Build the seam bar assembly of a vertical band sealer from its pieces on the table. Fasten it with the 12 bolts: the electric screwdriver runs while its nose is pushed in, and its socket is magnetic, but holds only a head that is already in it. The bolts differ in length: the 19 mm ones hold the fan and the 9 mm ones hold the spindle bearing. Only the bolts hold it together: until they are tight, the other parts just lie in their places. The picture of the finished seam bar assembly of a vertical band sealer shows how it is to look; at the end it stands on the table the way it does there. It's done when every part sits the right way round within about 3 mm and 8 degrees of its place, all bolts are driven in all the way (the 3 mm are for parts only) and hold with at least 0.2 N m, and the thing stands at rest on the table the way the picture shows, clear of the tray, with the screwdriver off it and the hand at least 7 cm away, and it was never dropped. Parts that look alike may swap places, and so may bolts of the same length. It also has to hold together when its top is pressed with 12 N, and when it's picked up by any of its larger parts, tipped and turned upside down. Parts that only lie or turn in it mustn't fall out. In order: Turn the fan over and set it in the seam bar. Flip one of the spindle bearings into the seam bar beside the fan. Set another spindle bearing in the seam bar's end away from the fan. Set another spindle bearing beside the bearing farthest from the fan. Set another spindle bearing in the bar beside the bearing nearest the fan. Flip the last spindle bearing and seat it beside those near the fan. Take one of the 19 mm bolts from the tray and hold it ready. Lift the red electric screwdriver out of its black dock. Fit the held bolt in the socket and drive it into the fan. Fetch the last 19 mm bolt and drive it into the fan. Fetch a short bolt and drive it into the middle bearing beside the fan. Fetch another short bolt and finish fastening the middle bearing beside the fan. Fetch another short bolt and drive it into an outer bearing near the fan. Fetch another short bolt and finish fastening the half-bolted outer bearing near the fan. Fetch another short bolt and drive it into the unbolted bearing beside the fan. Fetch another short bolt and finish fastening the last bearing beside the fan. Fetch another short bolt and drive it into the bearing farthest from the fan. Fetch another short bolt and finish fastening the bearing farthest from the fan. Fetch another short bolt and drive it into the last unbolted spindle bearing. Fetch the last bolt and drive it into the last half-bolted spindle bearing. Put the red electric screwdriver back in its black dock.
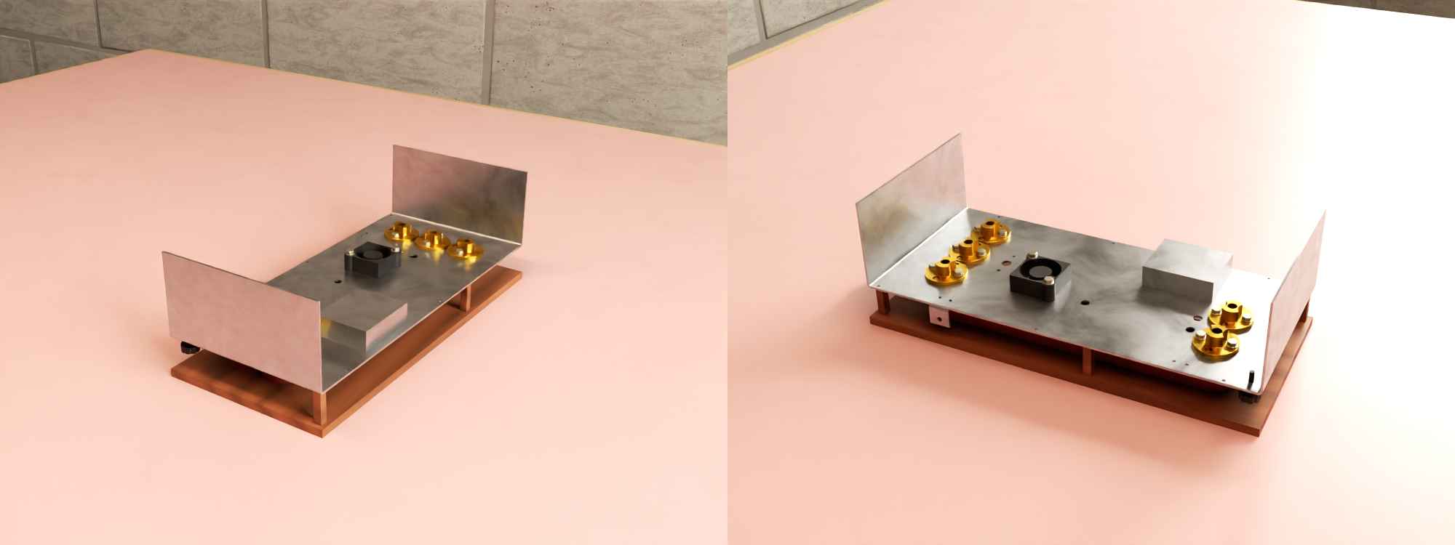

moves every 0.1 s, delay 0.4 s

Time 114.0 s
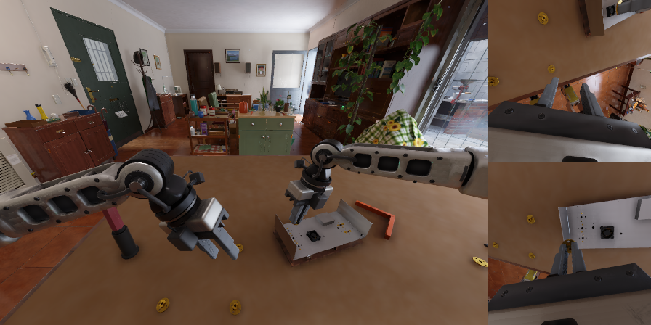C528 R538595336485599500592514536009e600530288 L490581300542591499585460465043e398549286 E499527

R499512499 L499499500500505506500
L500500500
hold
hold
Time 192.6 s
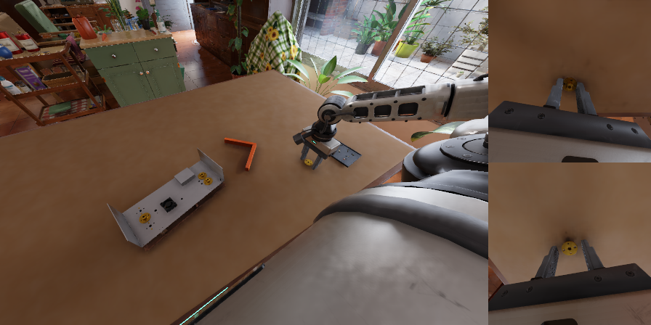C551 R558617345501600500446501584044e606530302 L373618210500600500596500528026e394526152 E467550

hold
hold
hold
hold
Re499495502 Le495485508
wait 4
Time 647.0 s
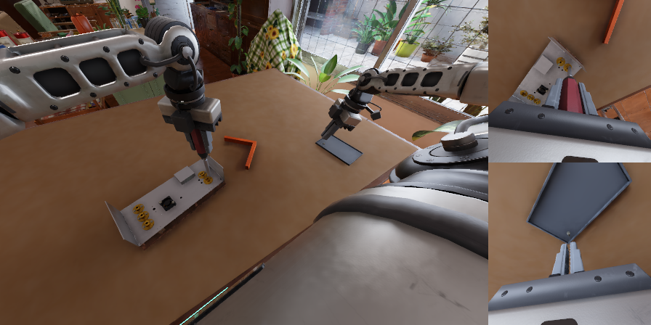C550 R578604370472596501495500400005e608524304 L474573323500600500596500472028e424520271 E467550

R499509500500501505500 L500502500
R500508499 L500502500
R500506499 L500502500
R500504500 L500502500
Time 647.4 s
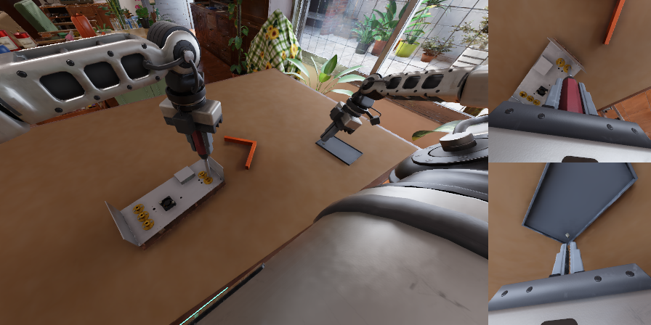C550 R578607369464593501494499400005e608525304 L474574323500600500596500472028e424521271 E467550

R502502500
R505501500
R507500499
R507500499
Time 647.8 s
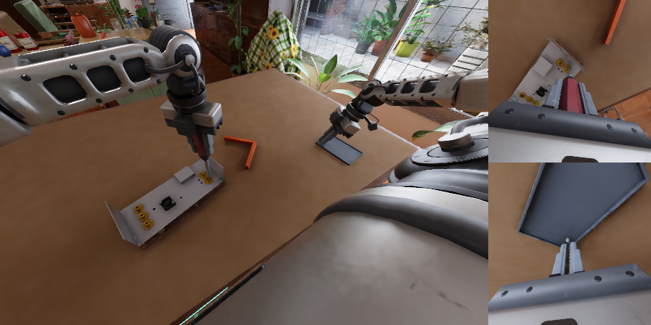C550 R577610369459591502493499400005e608526305 L474575323500600500596500472028e424521271 E467550

R507500500
R507500500
R504501499500500495500
R501502499499500487500
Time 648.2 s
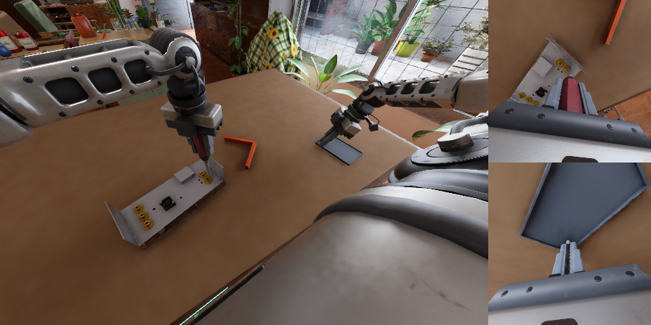C550 R579611369459591502493499400005e608526305 L475576323500600500596500472028e424522271 E467550

R499502500499500483500
R499503501499500482500
R500503500499500481500
R500503500499500481500
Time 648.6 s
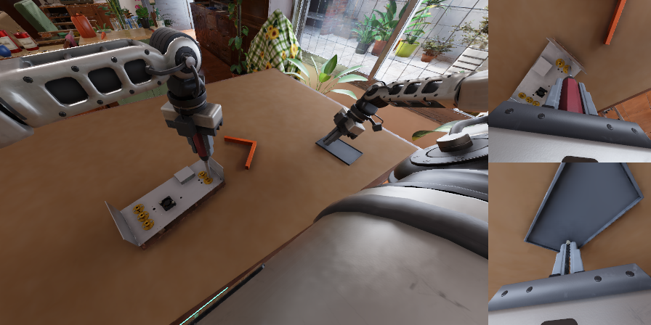C550 R582611369462593502493499400005e608526304 L475576323500600500596500472028e424522271 E467550

R500503500499500487500
R499502500500500495495
hold
hold
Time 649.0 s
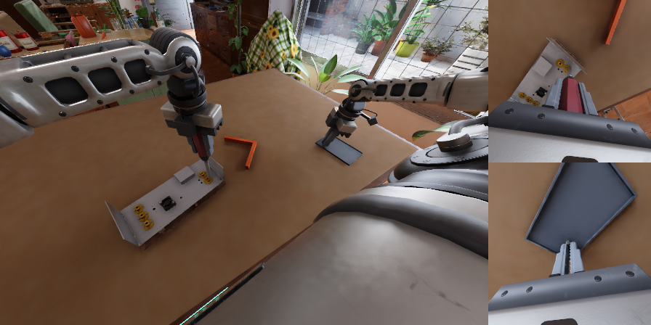C550 R581612369488599500493499400005e607527306 L474576323500600500596500472028e424522271 E467550

hold
hold
hold
hold
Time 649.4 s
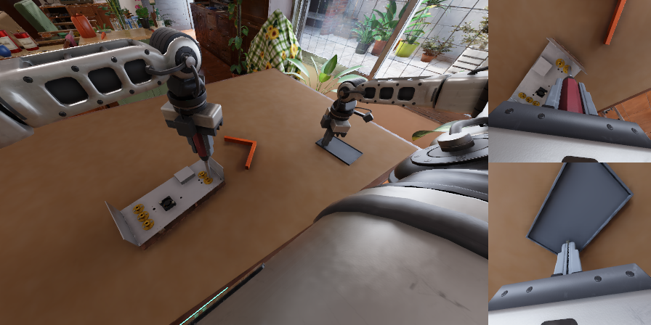C550 R581612369500600500492500400001e606529307 L474576323500600500596500472028e424522271 E467550

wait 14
L500500500
L500502500
L500503500
L500503500
L500504500
L500505500
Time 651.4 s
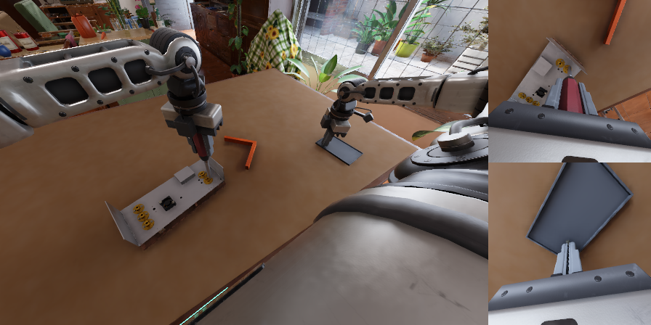C550 R581612369500600500492500400001e606529307 L475576323500600500596500472028e424522272 E467550

L500505500
hold
hold
L500504500
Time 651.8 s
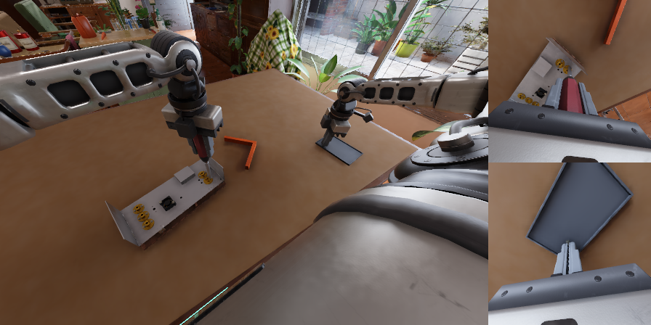C550 R581612369500600500492500400001e606529307 L474577323500600500596500472028e424522272 E467550

hold
hold
L500505500
L500506500
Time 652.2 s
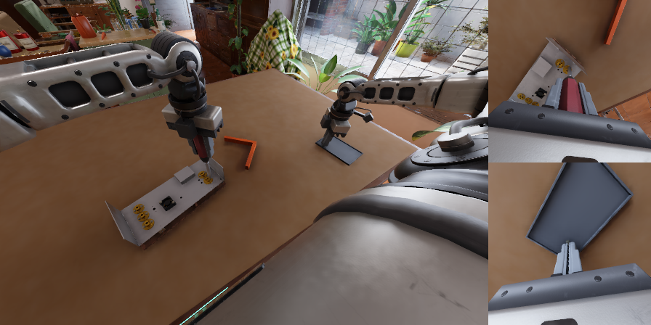C550 R581612369500600500492500400001e606529307 L474577323500600500596500472028e424522272 E467550

hold
L500506500
hold
R500501500499500500500
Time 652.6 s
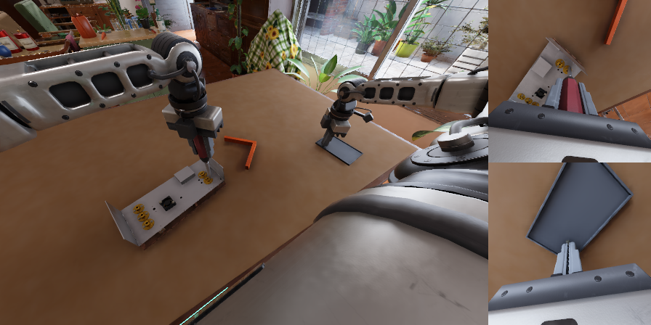C550 R581612369500600500492500400001e606529307 L474577323500600500596500472028e424522272 E467550

R500499500
R500496500
R497491498500496501500 L500506500
R492487494499491503500
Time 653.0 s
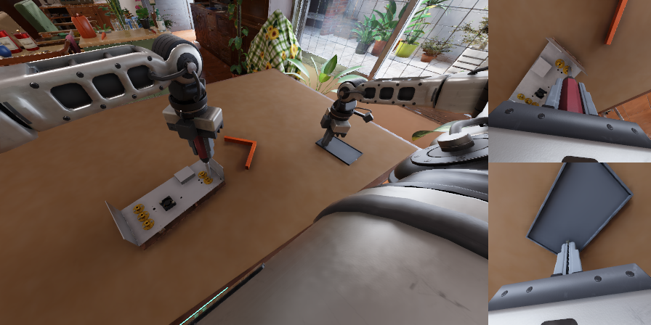C550 R581612369500600500492500400001e606529307 L474577323500600500596500472028e424523272 E467550

R484485489499484506500
R475485484498476509500 L500506500
R469487479499467512500
R465490476500462515500 L500507500
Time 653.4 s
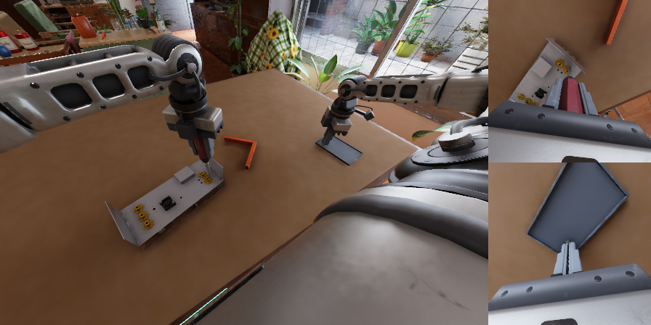C550 R580610368499600499497499400001e606529307 L474578323500600500596500472028e424523272 E467550

R463494474501460517500
R462495475503459518500
R462495475506460519500
R463494473508461520500
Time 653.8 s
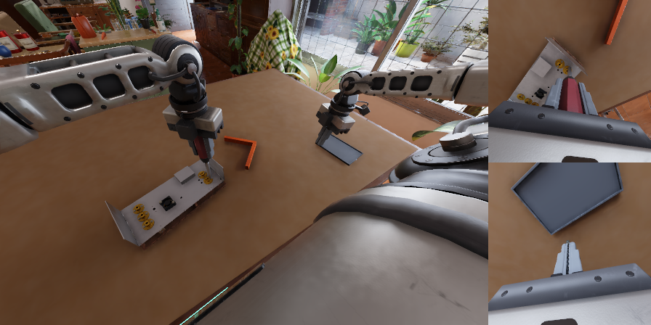C550 R569604360485599494537500407001e608524304 L474578323500600500596500472028e424523272 E467550

R462494472510462521500
R461496473512463522500
R461496473515464523500
R463495472516465523500
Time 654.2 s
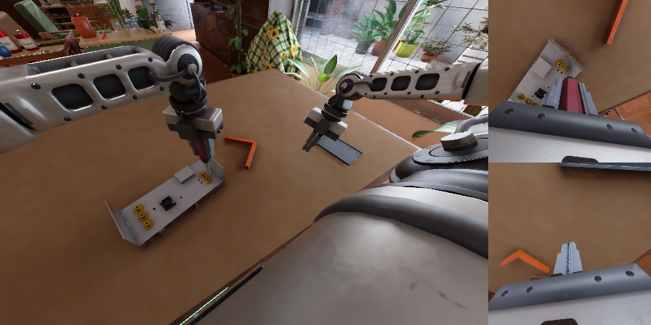C550 R553601349465592486580522444001e609522302 L474578324500600500596500472028e424523272 E467550

R464494473518467524500
R463495474520468525500
R462495474522470525500 L500506500
R462495474523472526500 L500507500
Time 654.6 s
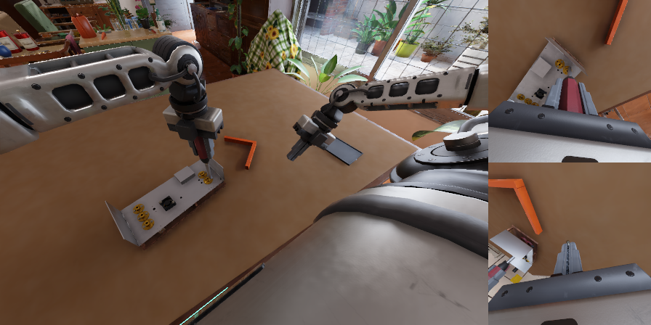C550 R536599337446581478583556499001e609521302 L474578323500600500596500472028e424523272 E467550

R462494474524474527500
R462494473526475527500
R462494473528477528500
R463493473528480529500
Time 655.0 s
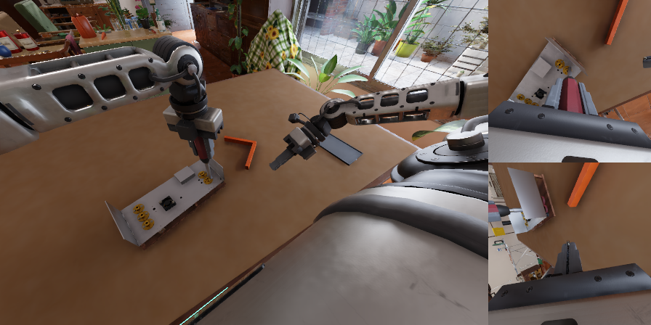C550 R520596325430565472547572551001e609524303 L474578323500600500596500472028e424523272 E467550

R463493473528483528500
R463493474528485527500
R465494478525488523500
R469496483519492518500e484524511
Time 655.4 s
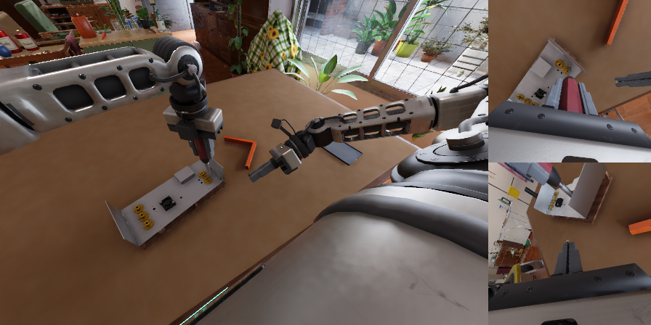C550 R503593313418546466495553584001e606530307 L474578324500600500596500472028e424523272 E467550

R476497487512495511500
R485499492506498506500
R493500496
hold
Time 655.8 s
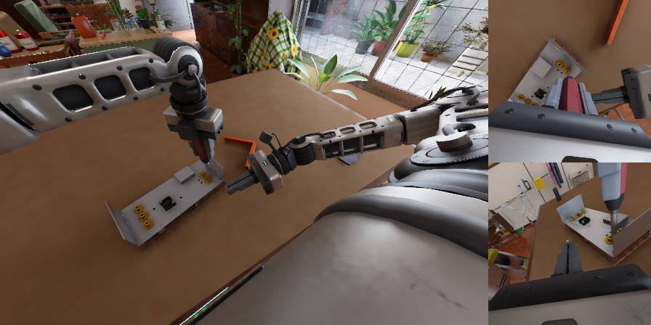C550 R488591303411527463465511593001e601541312 L475578324500600500596500472028e424523272 E467550

R500500500
hold
hold
hold
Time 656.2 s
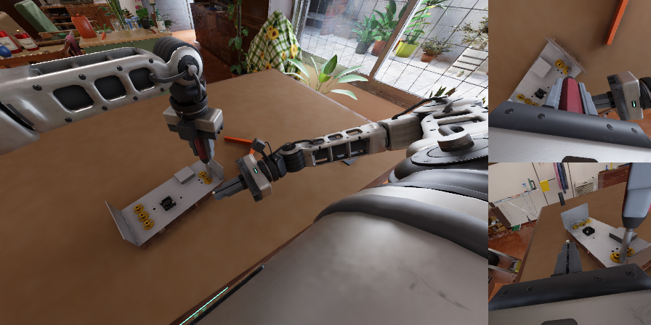C550 R482590300410523463462501592001e596547315 L474578324500600500596500472028e424523272 E467550

hold
R500500501501500500500
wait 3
L500505500
L500501500
L500494500
L501488497500499500500
L503481492500498500500
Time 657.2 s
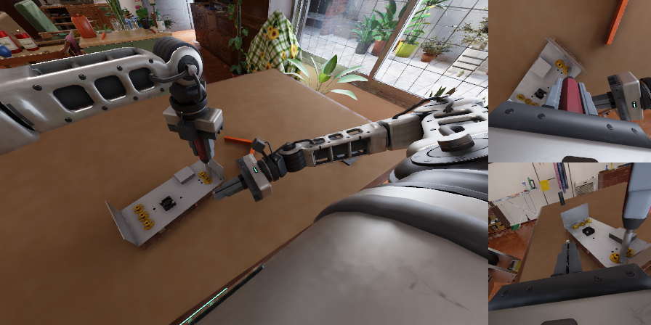C550 R482590300410523463462500592001e597547315 L474578324500600500596500472028e424523272 E467550

R500500499 L505474484500496500500
L508471476499493500500
L511470468499490500500
L513472462500489500500
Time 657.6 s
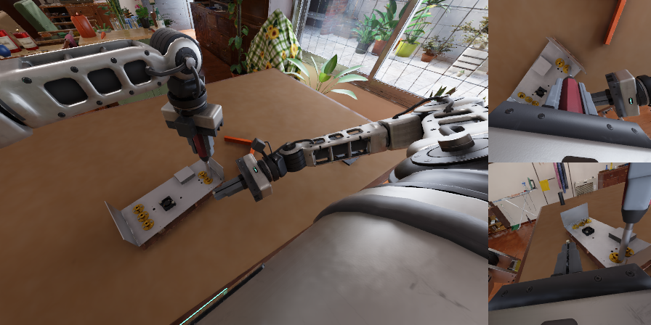C550 R482590300410523463462500592001e597547314 L475575322500600500596500473028e424522271 E467550

L512477463500490500500
L510483469499491500500
L507490478499494500500
L505495486499496500500
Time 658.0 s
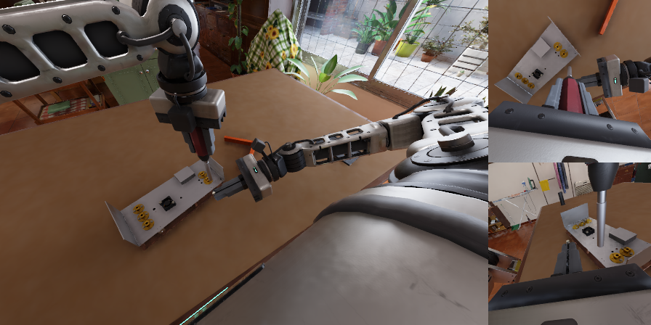C550 R482590300410523463462500592001e597547314 L479562311500600500599500484028e421515269 E467550

hold
L501499498
hold
hold
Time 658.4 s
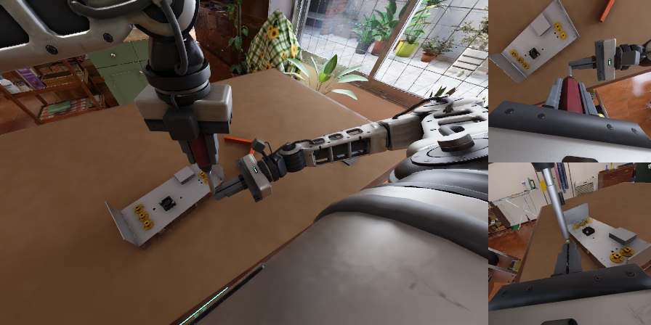C550 R482590300410523463462500592001e597547314 L482556299500600500600500495028e418510267 E467550

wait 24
L500499501500503500500
L500500502500510500500
L500500502500516500500
L500501502500517500500
